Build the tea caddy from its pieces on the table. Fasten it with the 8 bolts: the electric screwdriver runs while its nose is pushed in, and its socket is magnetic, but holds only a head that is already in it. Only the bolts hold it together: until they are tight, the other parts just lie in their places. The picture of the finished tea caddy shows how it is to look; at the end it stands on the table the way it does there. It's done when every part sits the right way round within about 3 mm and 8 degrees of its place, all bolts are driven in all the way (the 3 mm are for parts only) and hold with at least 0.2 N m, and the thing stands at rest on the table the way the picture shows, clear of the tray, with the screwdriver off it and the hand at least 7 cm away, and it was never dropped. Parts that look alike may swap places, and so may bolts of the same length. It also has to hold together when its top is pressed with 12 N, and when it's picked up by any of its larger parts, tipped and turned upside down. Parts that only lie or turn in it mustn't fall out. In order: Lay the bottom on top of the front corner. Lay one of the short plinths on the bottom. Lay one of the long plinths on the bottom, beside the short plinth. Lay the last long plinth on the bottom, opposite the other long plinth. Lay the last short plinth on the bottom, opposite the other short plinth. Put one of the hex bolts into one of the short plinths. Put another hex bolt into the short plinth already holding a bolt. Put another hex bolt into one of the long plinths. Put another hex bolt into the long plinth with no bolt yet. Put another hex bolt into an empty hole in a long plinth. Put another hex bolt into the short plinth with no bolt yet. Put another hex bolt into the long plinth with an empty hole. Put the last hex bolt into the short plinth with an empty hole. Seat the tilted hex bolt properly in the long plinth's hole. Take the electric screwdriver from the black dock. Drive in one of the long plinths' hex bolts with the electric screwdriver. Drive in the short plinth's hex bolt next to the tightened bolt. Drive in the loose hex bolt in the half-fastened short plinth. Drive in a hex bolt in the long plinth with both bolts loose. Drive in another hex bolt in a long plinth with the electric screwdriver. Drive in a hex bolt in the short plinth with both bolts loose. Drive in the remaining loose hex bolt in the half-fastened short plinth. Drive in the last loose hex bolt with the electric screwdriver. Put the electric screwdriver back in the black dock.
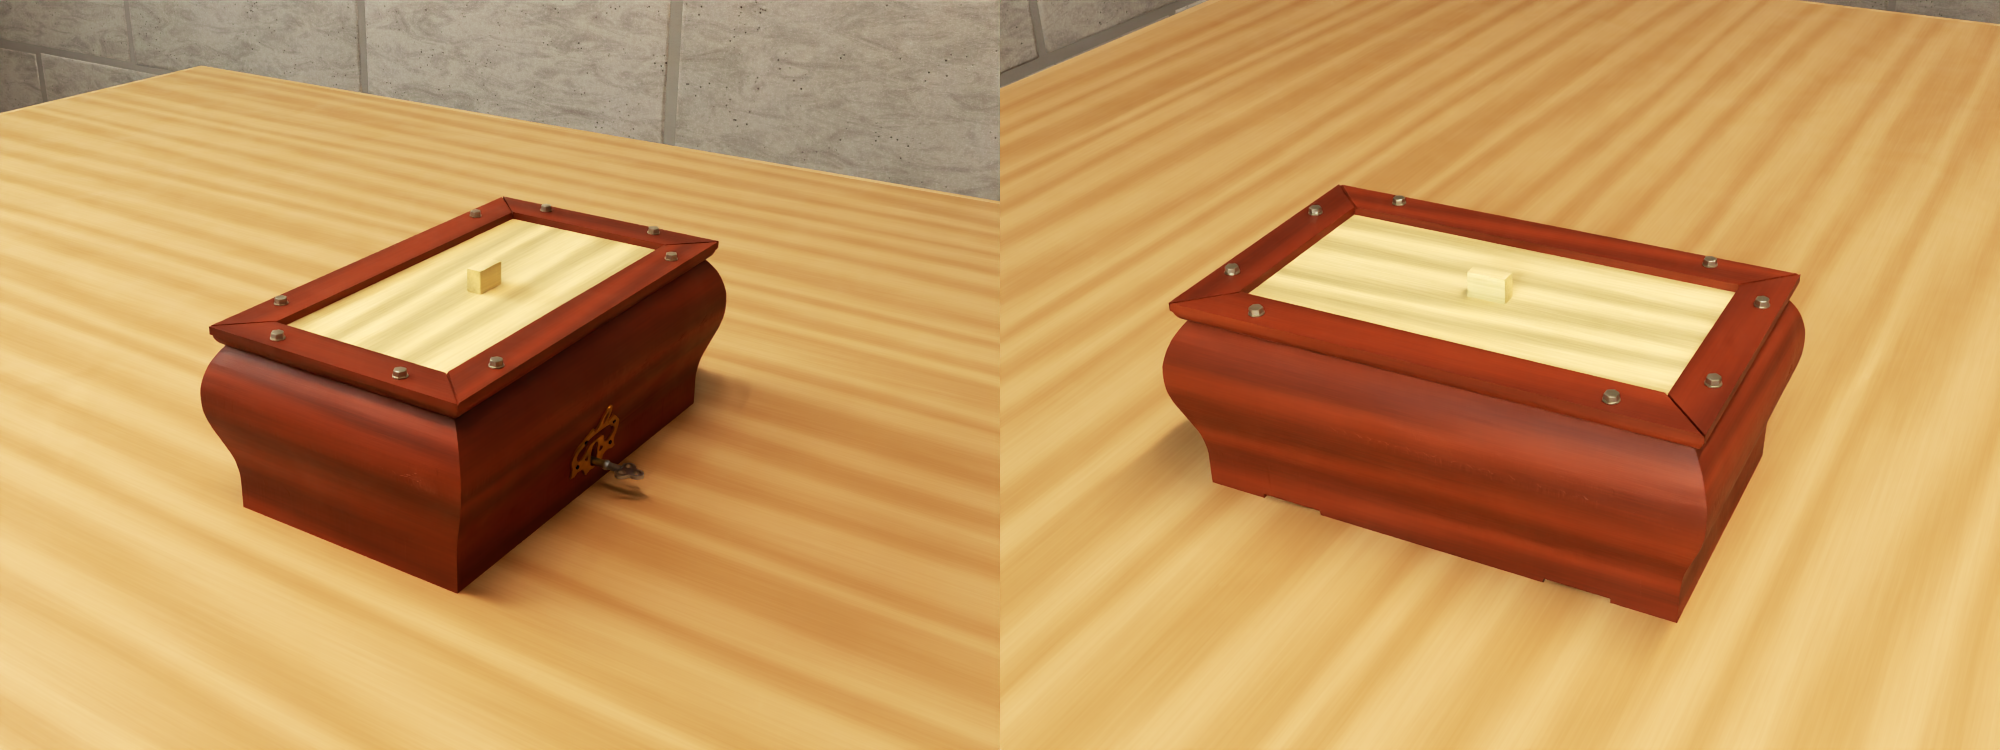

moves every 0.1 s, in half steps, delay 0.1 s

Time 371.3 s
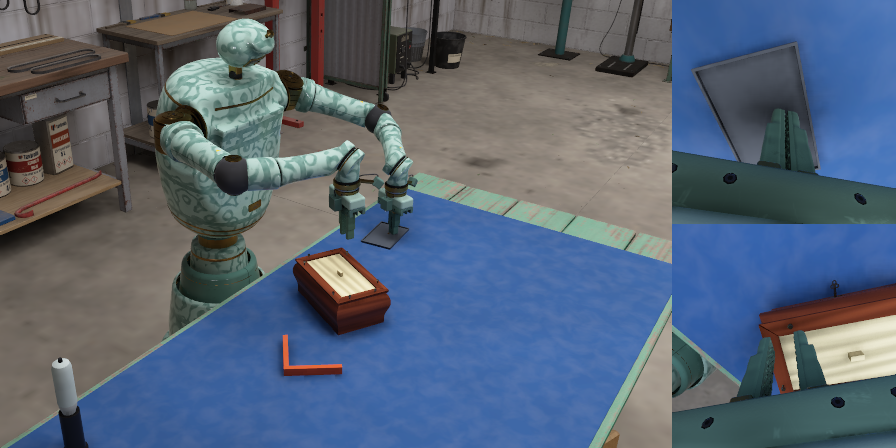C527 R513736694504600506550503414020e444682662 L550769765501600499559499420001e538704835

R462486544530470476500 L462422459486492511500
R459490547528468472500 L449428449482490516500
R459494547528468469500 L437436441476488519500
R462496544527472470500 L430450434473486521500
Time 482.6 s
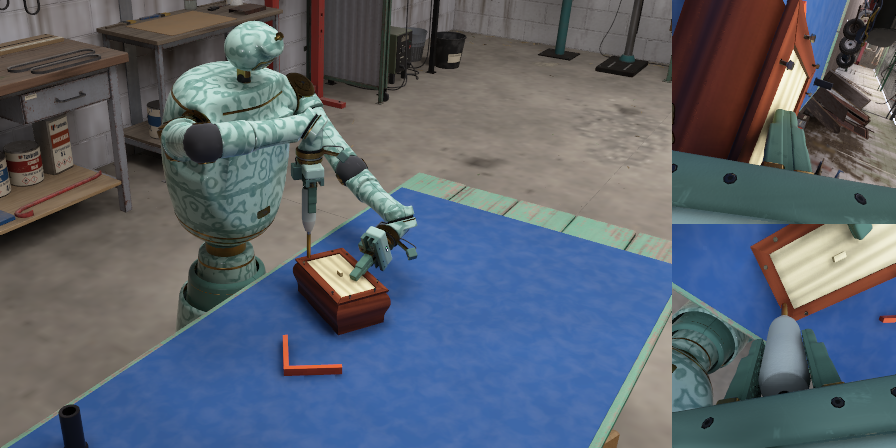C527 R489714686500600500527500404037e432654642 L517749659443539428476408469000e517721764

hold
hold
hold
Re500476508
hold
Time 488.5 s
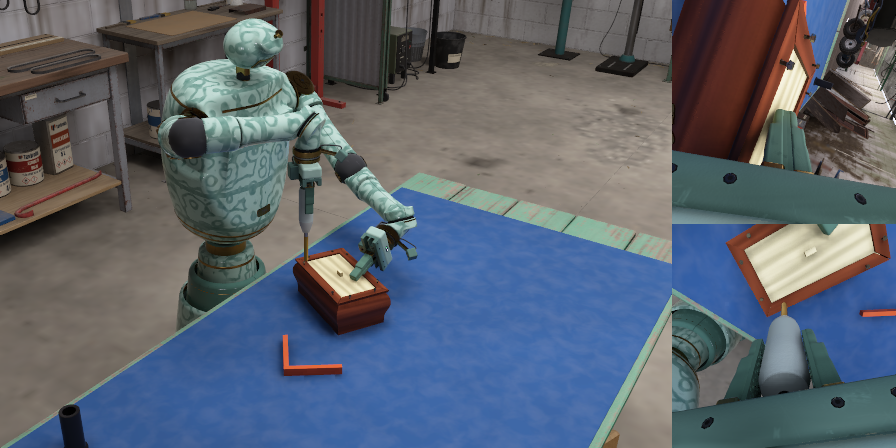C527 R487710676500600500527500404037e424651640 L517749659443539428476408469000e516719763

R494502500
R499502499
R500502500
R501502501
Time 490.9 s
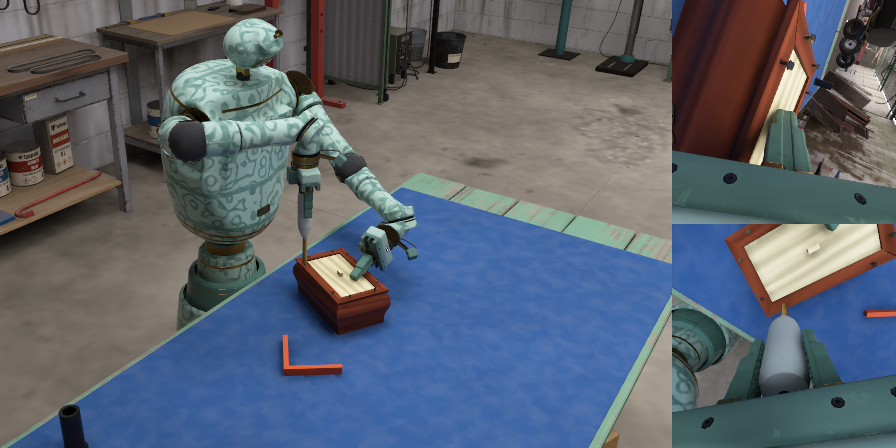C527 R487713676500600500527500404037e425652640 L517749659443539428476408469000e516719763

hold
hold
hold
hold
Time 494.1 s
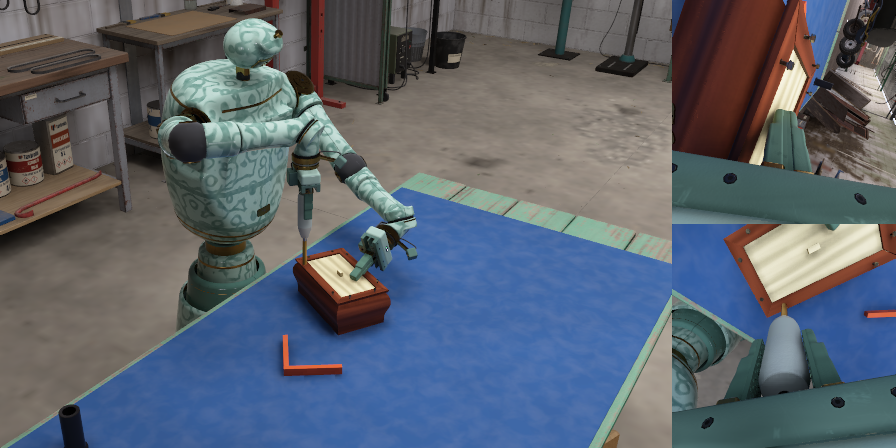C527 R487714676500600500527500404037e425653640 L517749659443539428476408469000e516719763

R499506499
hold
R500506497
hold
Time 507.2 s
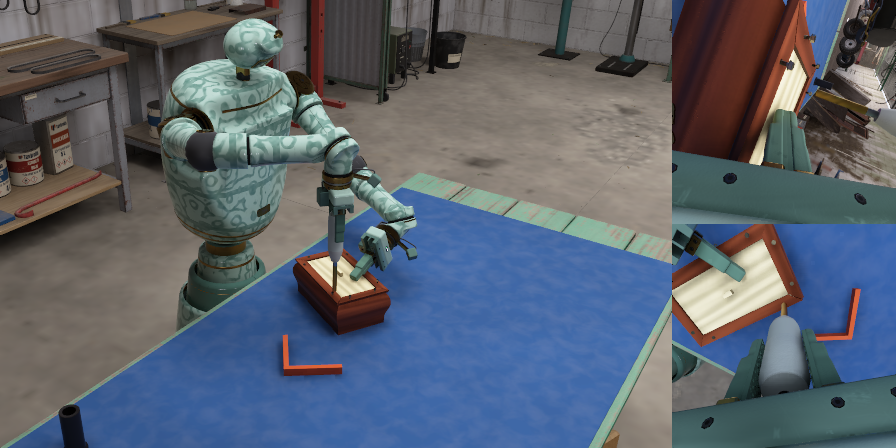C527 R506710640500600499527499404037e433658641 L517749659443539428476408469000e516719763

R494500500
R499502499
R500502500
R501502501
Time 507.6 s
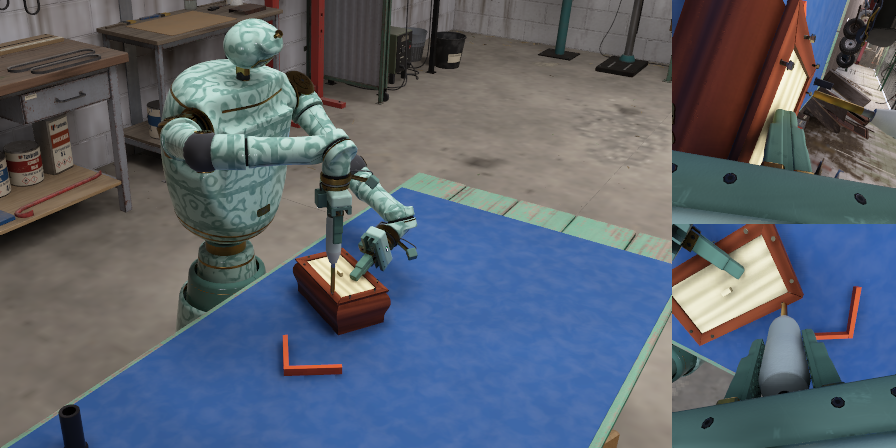C527 R505711640500600500527499404037e432659640 L517749659443539428476408469000e516719763

R501502501
R503500503
R503502503
R503502503
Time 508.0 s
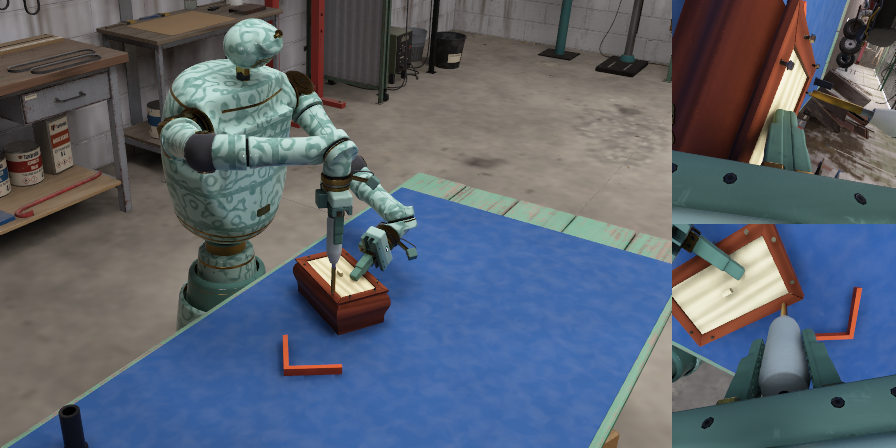C527 R505711641500600499527499404037e433659641 L517749659443539428476408469000e516719763

hold
R501504501
R500506500
R500508500
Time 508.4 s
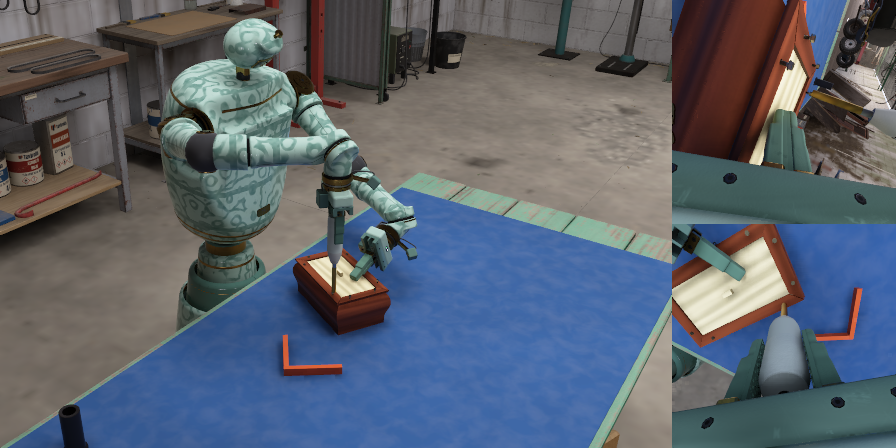C527 R506711641500600499527499404037e433659641 L517749659443539428476408469000e516719763

R500510500
R499510501
R500512500
R500512500
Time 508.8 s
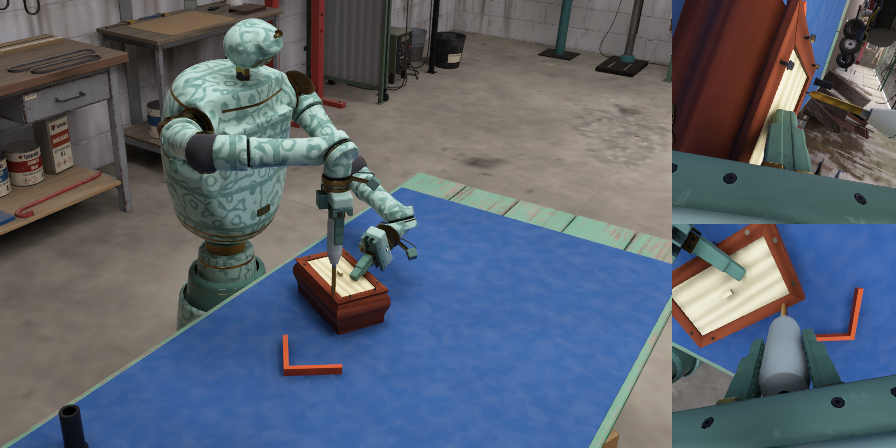C527 R506712641500600499527499404037e433659641 L517749659443539428476408469000e516719763

hold
hold
hold
hold
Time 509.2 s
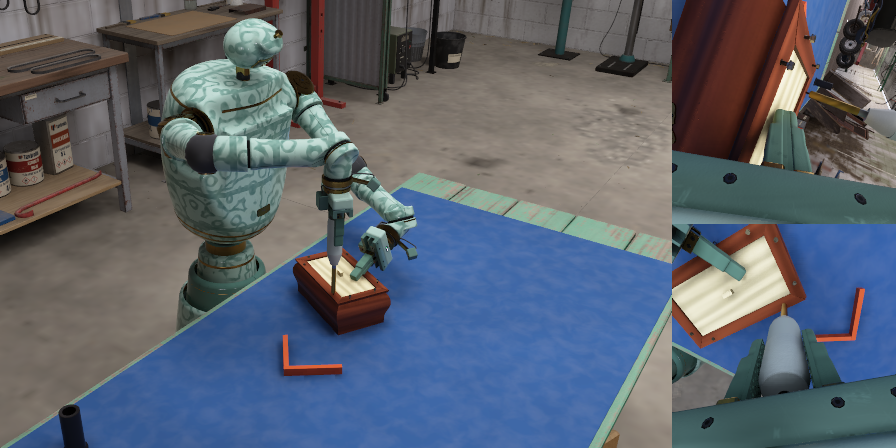C527 R506713641500600500527500404037e433660641 L517749660443539428476408469000e516719763

hold
hold
hold
hold
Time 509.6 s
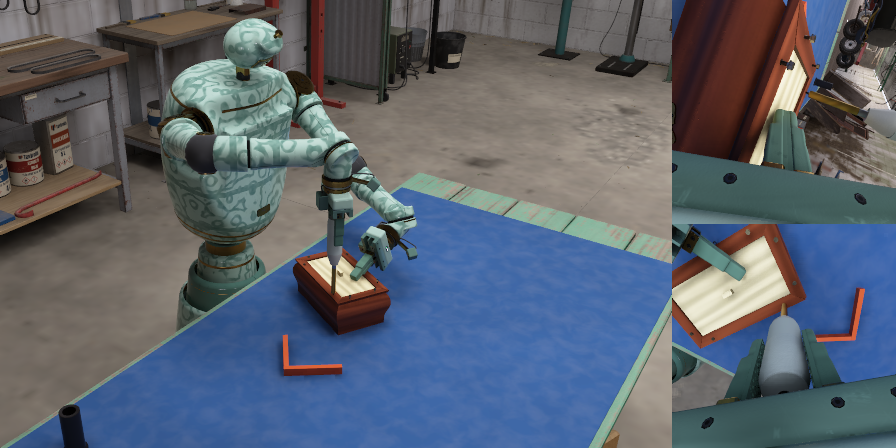C527 R506713641500600500527500404037e433660641 L517749660443540428476408469000e516719763

hold
hold
hold
R500508497
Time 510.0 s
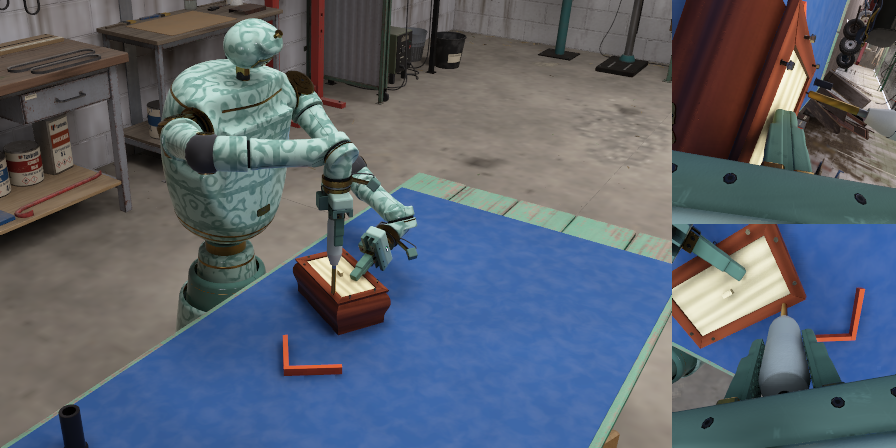C527 R506713641500600500527500404037e433660641 L517749660443540428476408469000e516719763

hold
hold
hold
R499508499
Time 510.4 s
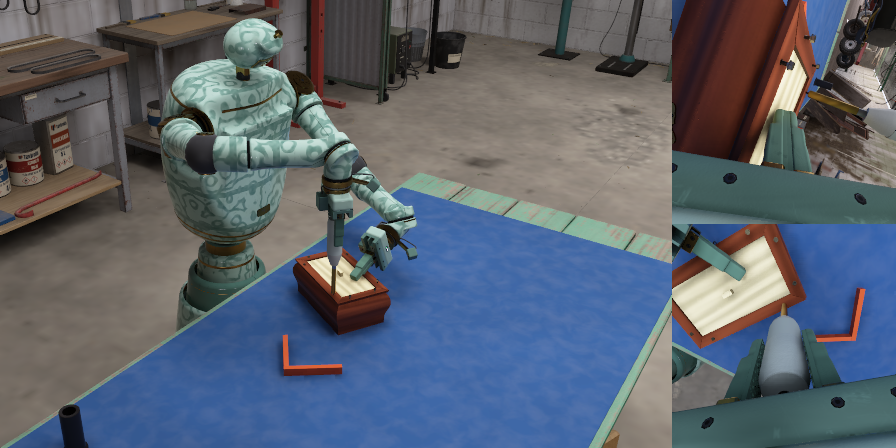C527 R506713641500600500527500404037e433660640 L517749660443540428476408469000e516719763

hold
R500508497
hold
hold
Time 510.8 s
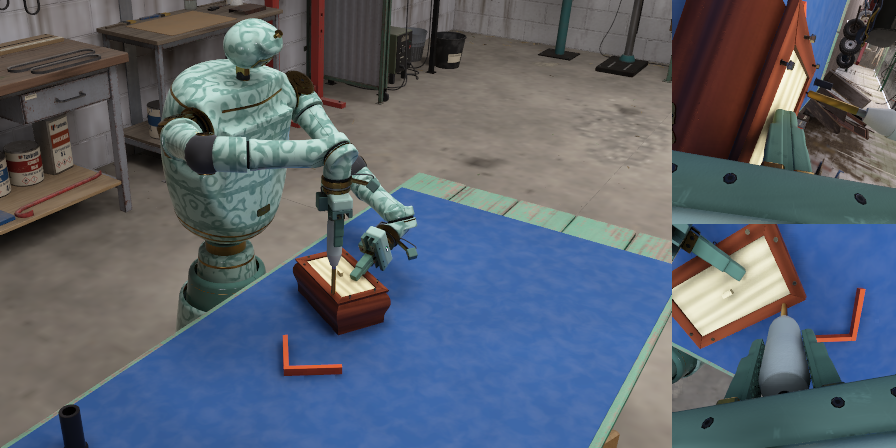C527 R506713641500600500527500404037e433660640 L517749660443540428476408469000e516719763

hold
R501508499
hold
hold
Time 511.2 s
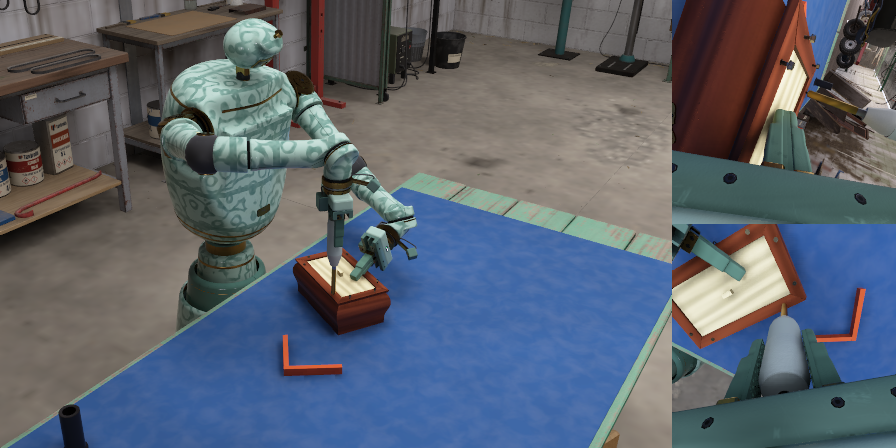C527 R506713641500600500527500404037e433660640 L517749660443540428476408469000e516719763

R499508499
hold
hold
hold
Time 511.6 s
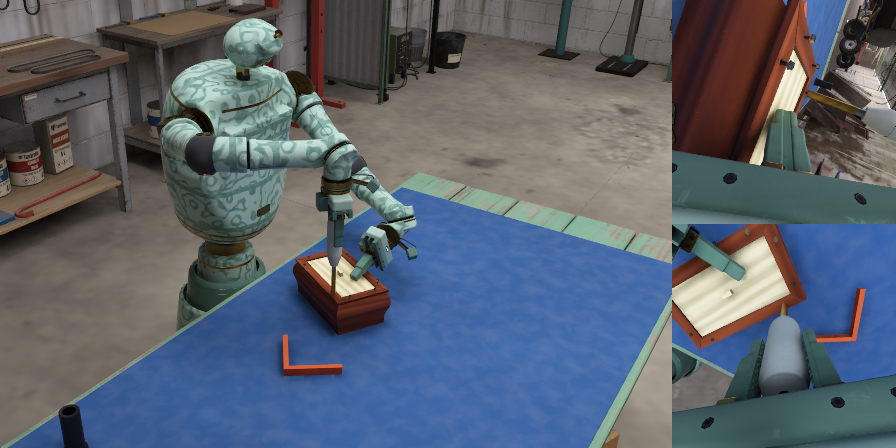C527 R506713641500600500527500404037e433660640 L517749660443540428476408469000e516719763

hold
R500508497
hold
hold
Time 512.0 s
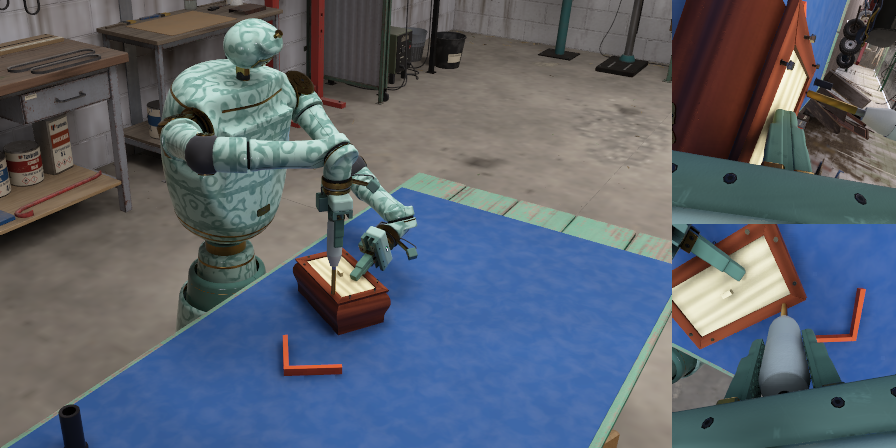C527 R506714641500600500527500404037e433660640 L517749660443540428476408469000e516719763

hold
R501508499
hold
hold
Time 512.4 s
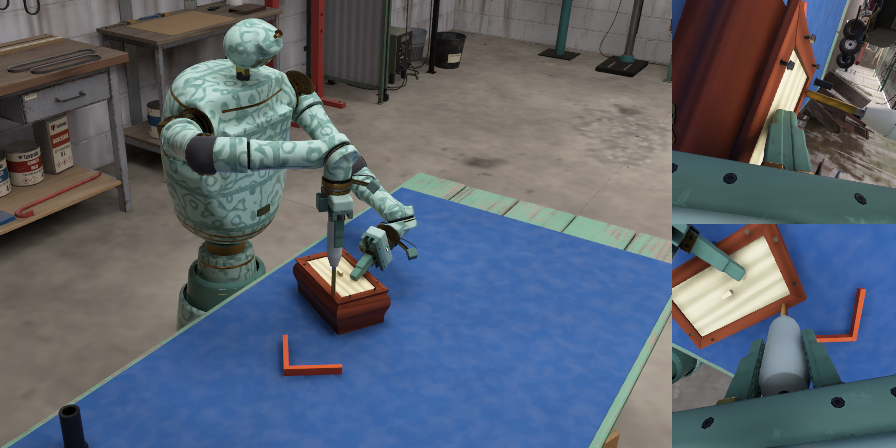C527 R506714641500600500527500404037e433660640 L517749660443540428476408469000e516719763

R499508499
hold
hold
hold
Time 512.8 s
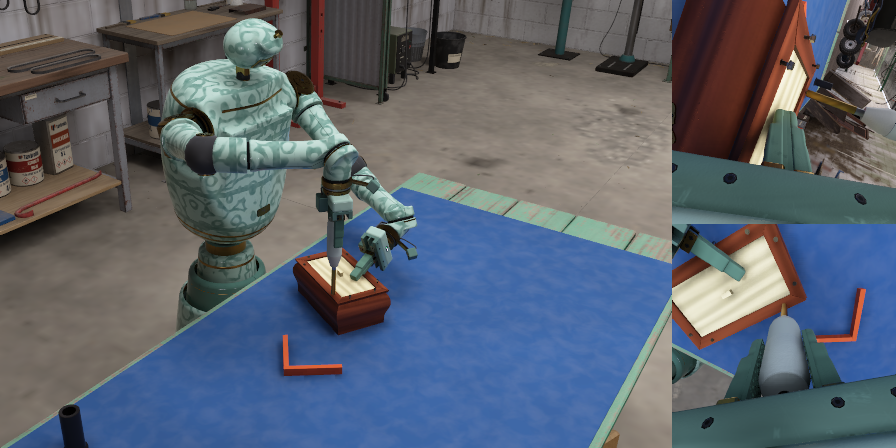C527 R506714641500600500527500404037e433660640 L517749660443540428476408469000e516719763

hold
R500508497
hold
hold
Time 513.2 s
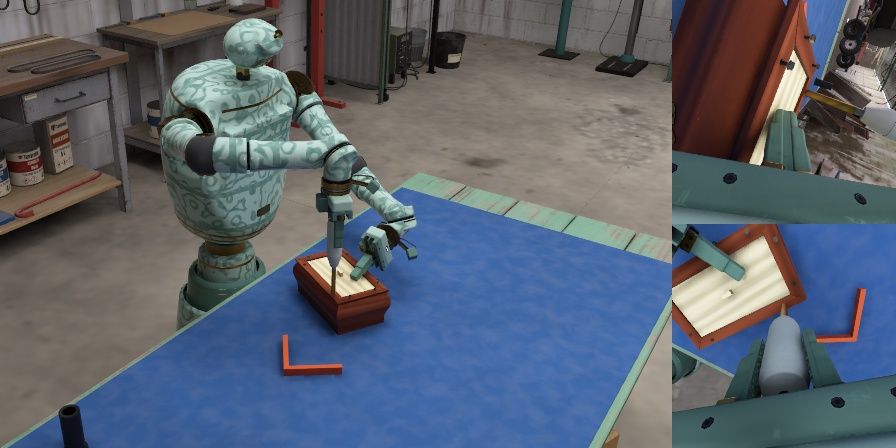C527 R506714641500600500527500404037e433660640 L517749660443540428476408469000e516719763

R500508500
hold
hold
R500508497
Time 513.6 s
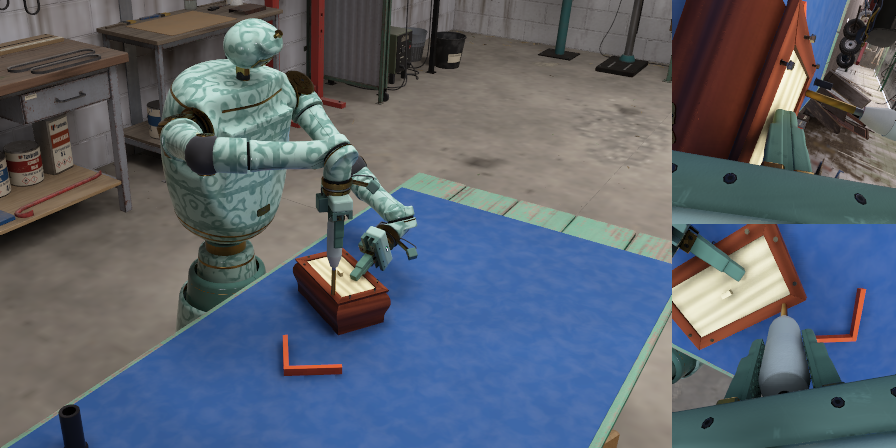C527 R506714641500600500527500404037e433660640 L517749660443540428476408469000e516719763

hold
hold
hold
hold
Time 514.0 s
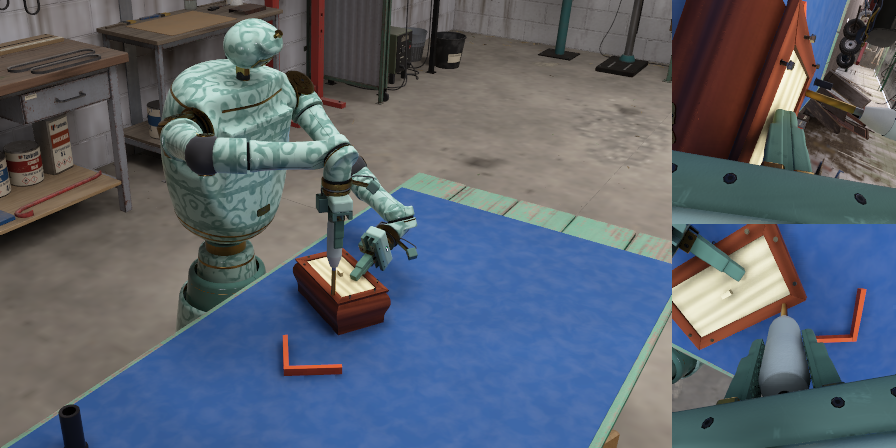C527 R506714641500600500527500404037e433660640 L517749660443540428476408469000e516719763

hold
R501508499
hold
hold
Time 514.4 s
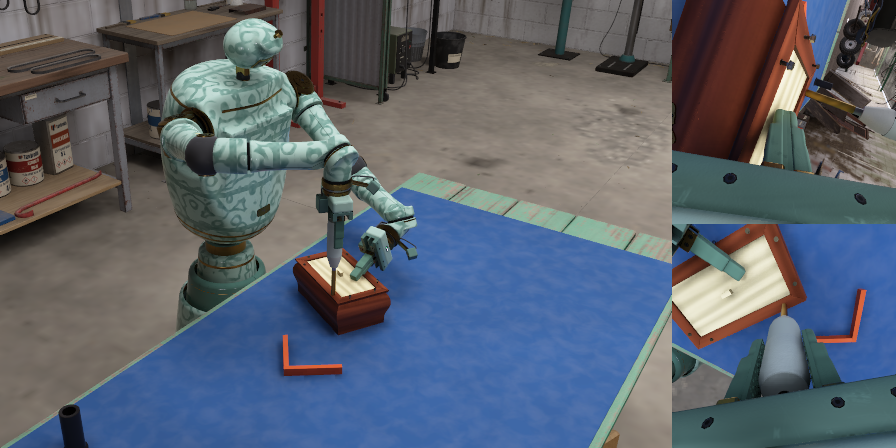C527 R506714641500600500527500404037e433661640 L517749660443540428476408469000e516719763

R499508499
hold
hold
hold
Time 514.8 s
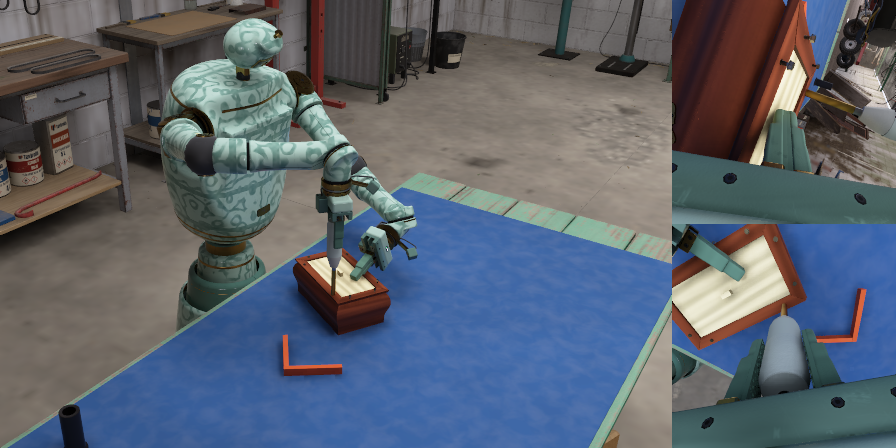C527 R505714641500600500527500404037e433661640 L517749660443540428476408469000e516719763

hold
hold
Re501554490
Le499500499
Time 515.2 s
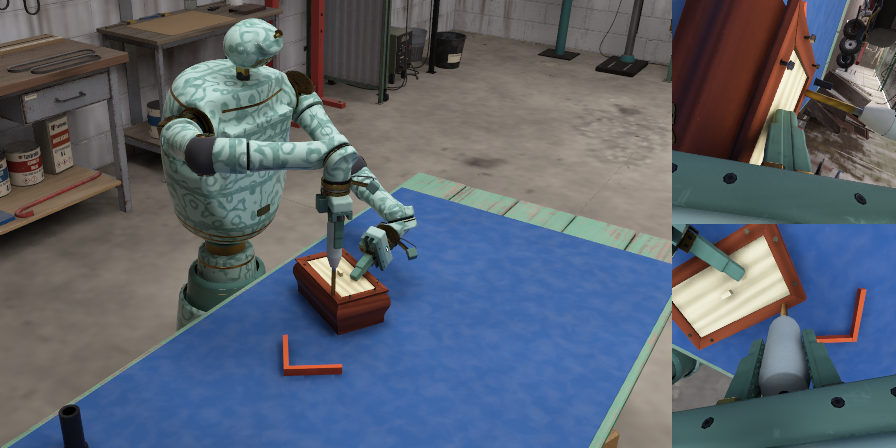C527 R506714641500600500527499404037e433661640 L517749660443540428476408469000e516719763

R500510497
hold
hold
hold
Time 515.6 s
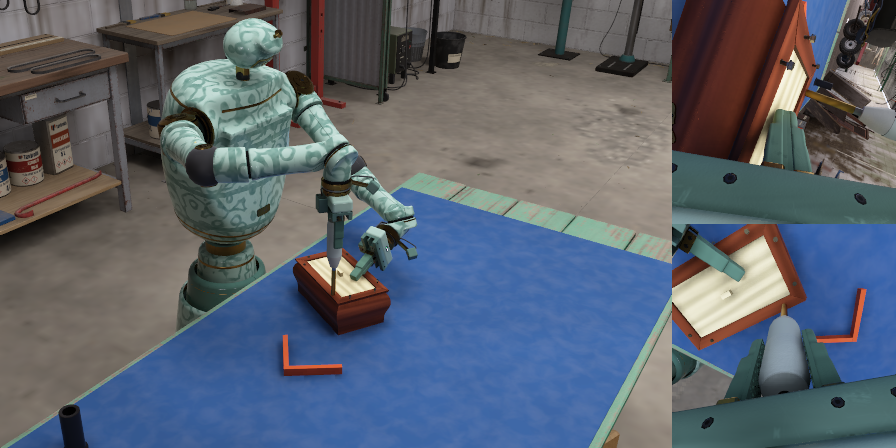C527 R506714641500600500527500404037e433666639 L517749660443540428476408469000e516719763

hold
R500504497499498499500
R501494499500492500500
R503484497500490500500
R506474497
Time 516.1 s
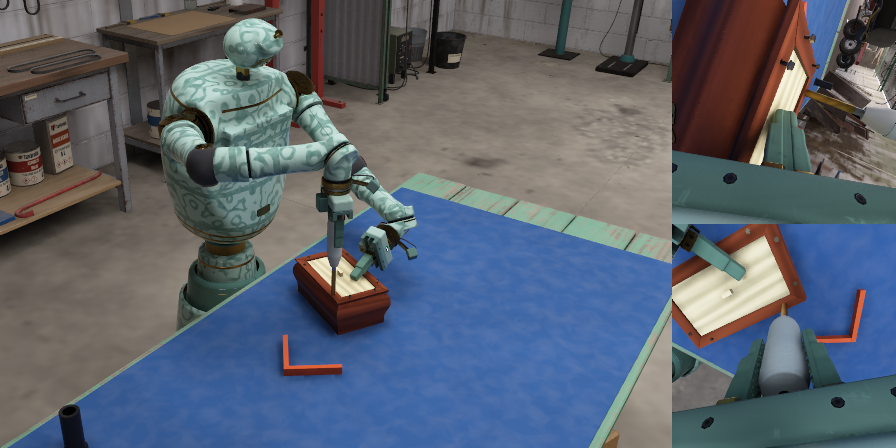C527 R506713641500600500529500404037e434666639 L517749660443540428476408468000e516719763

R514466494
R530476490499502499500
R542490486501506499500
R545496486501506499500
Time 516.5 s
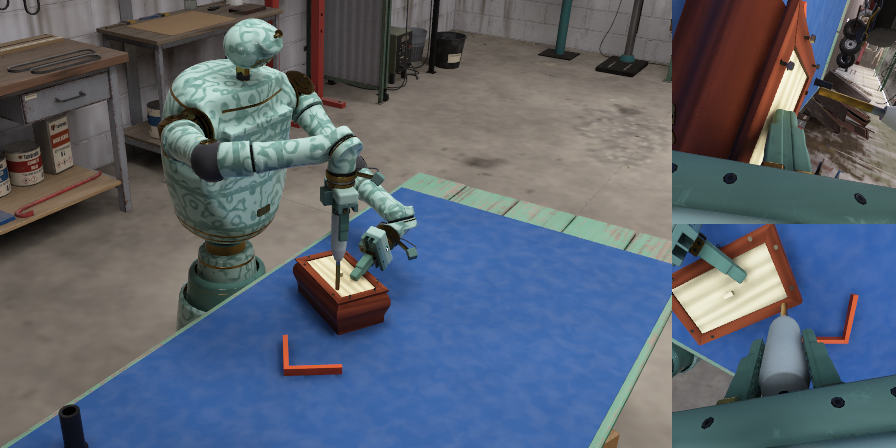C527 R509709640500600500531500405037e437664641 L517749659443540428476408468000e516719763

R538500487499506499500
R524502493
R510504496
hold
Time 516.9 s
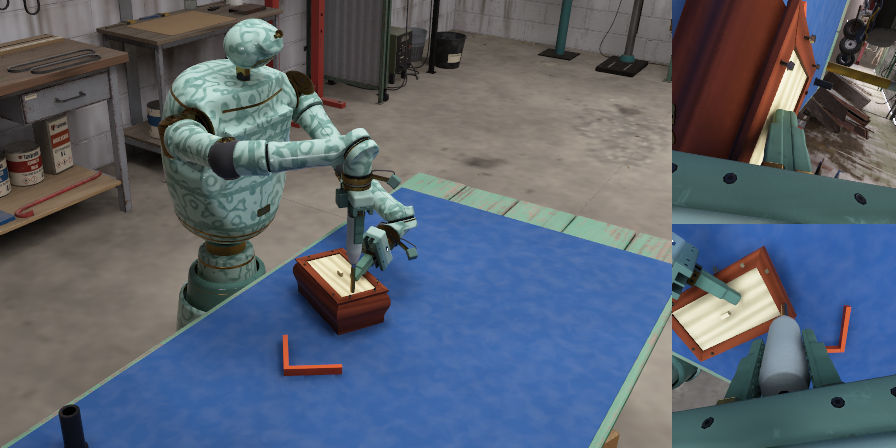C527 R517709637501600500527500404037e445664646 L517749659443539428476408468000e516719763

R500500500
hold
R500498500
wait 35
R497498500
R492500500
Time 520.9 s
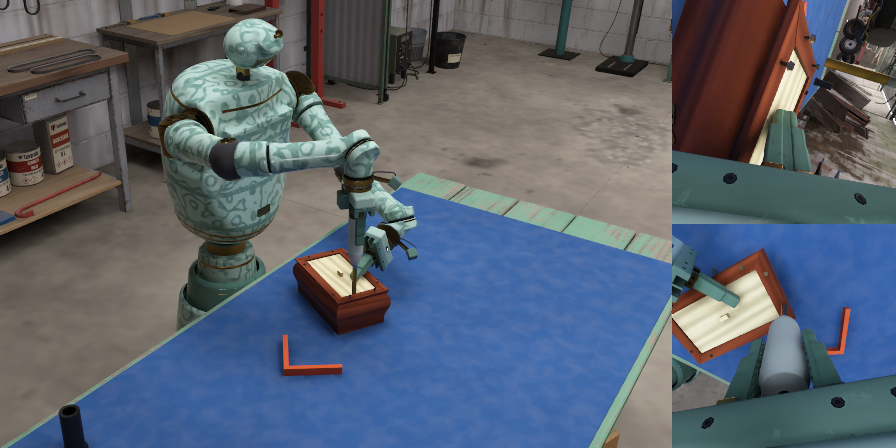C527 R518710637501600500527500404037e446665646 L517749659443539428476408469000e516719763

R489500500
R490500501
R494502500
R497502500
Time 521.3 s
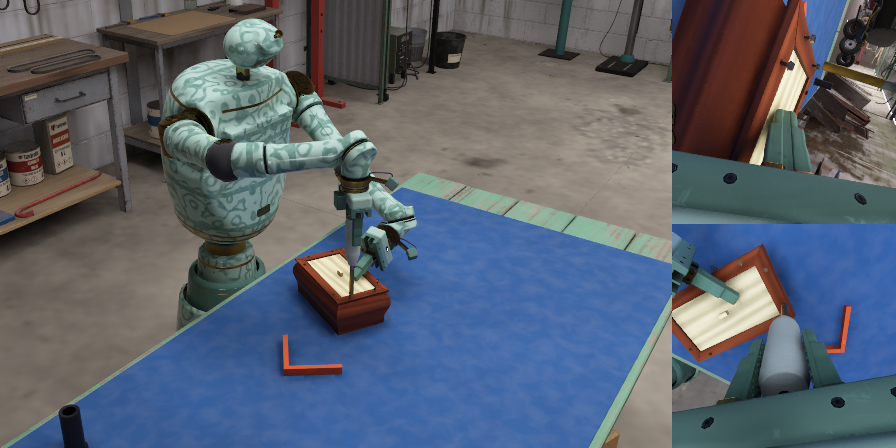C527 R516710637501600500527500404037e443665644 L517749659443539428476408469000e516719763

R499502499
R499502499
R500502500
R500502503
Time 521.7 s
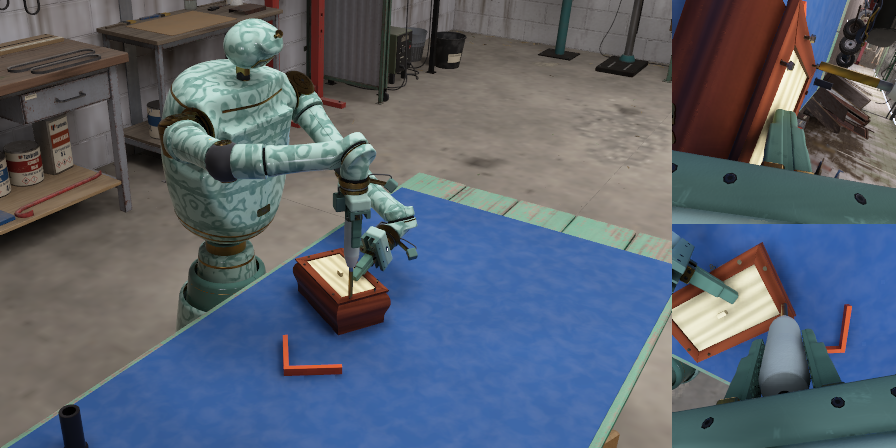C527 R515711637501600500527500404037e443666644 L517749659443539428476408469000e516719763

hold
R499502501
R499504501
hold
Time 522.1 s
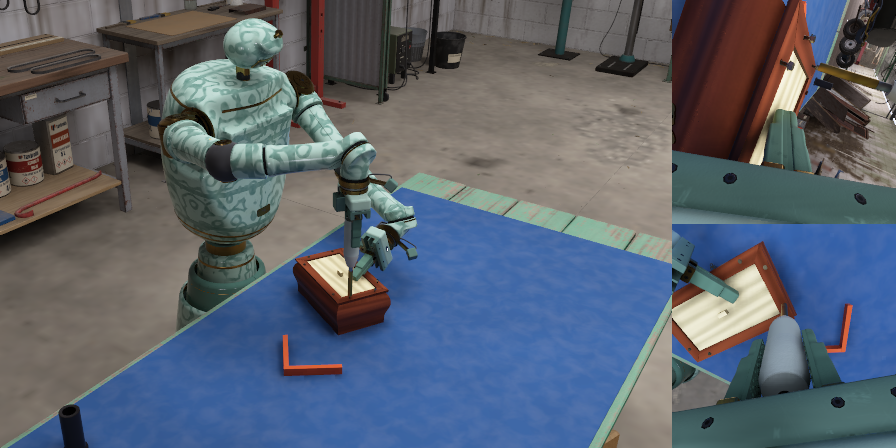C527 R515711637501600500527500404037e443666644 L517749659443539428476408469000e516719763

R500504500
R500508500
R500510500
R500510500
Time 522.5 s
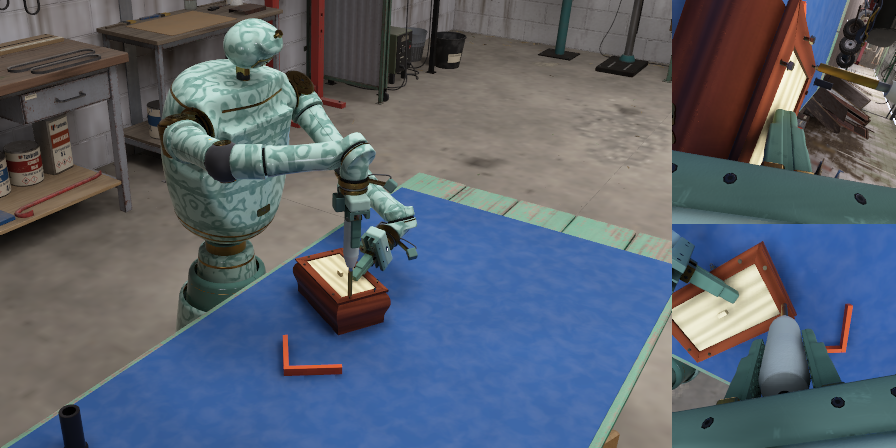C527 R515712637501600500527499404037e443666644 L517749659443539428476408469000e516719763

R500510500
R500510500
R499510499
hold
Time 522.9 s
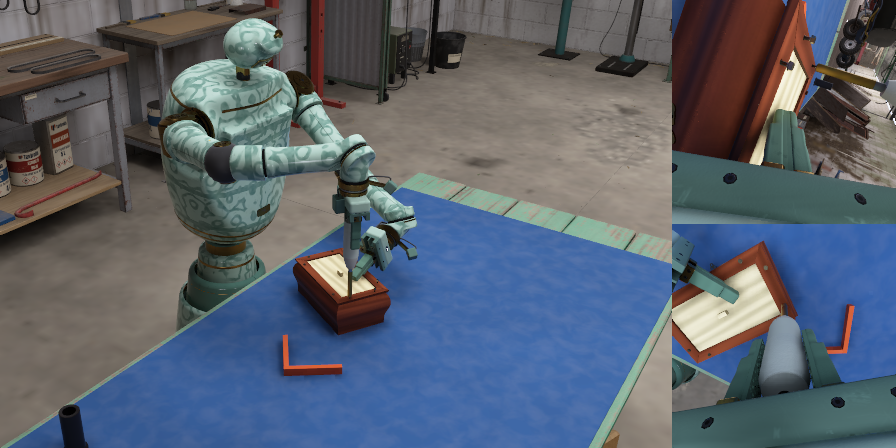C527 R515713637501600500527500404037e443666644 L517749659443539428476408469000e516719763

hold
R500506500500500500500
hold
hold
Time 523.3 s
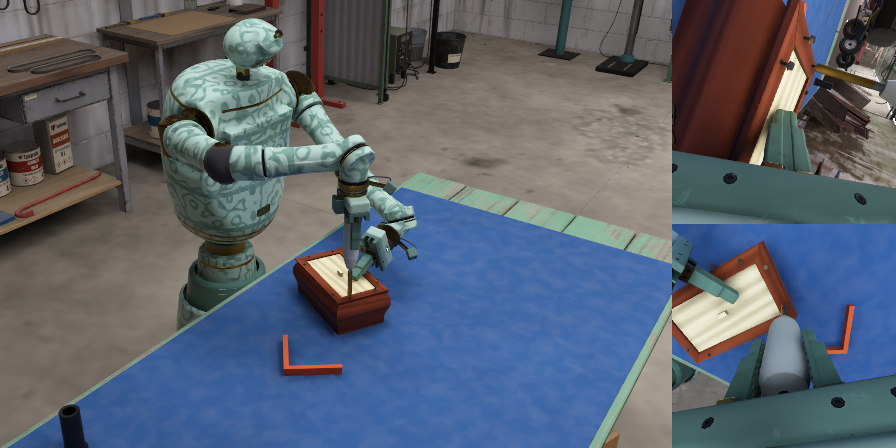C527 R515713637501600500527500404037e443666644 L517749659443539428476408469000e516719763

hold
hold
hold
hold
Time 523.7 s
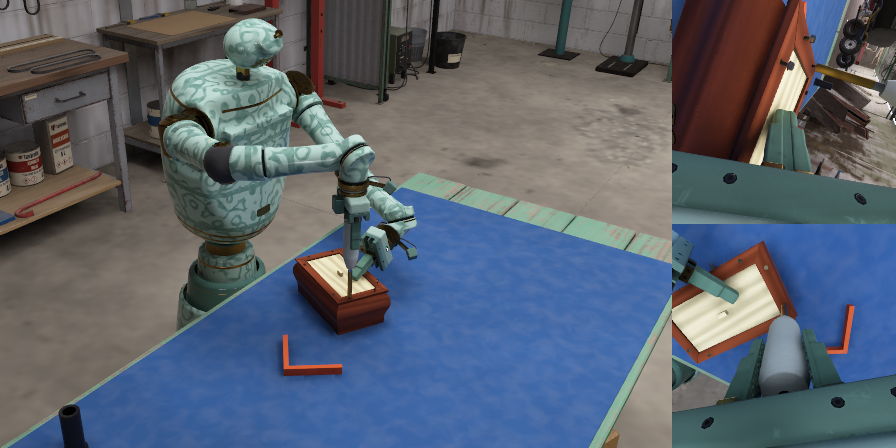C527 R515713637501600500527500404037e443666644 L517749659443539428476408469000e516719763

hold
hold
hold
hold
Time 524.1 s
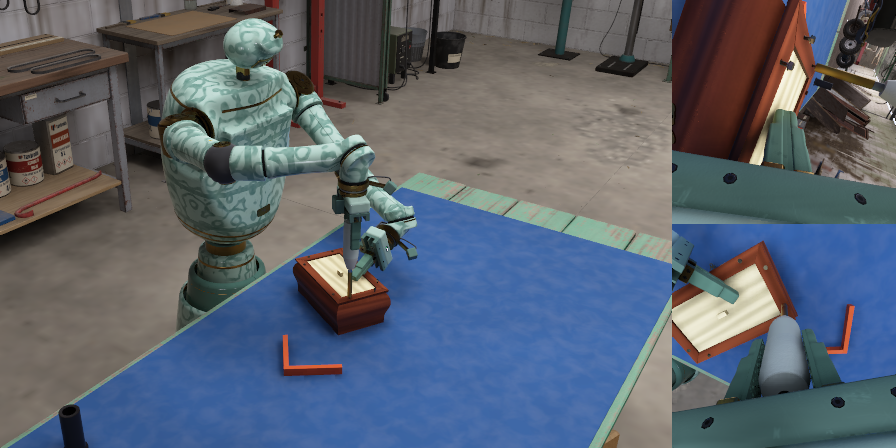C527 R515713637501600500527500404037e443666644 L517749659443539428476408469000e516719763

hold
hold
R500506500
R500508500
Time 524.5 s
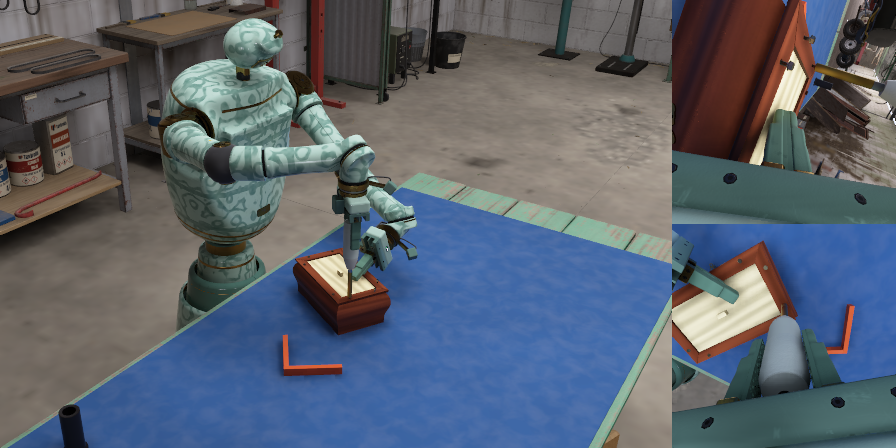C527 R515713637501600500527500404037e443666644 L517749659443539428476408469000e516719763

hold
hold
hold
hold
